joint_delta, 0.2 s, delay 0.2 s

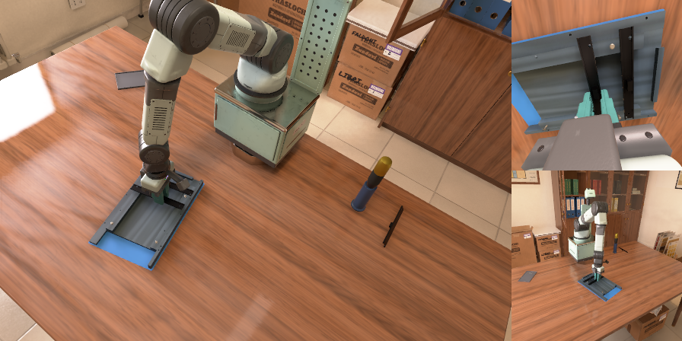R joints 1 52 -8 120 36 10 35, 389 -80 800, 0 0 -100, -97 -24 0, 18. Camera 781 397 1703, -56 -28 -78, -57 81 12

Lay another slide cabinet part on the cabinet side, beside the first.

R503509505496502494499482
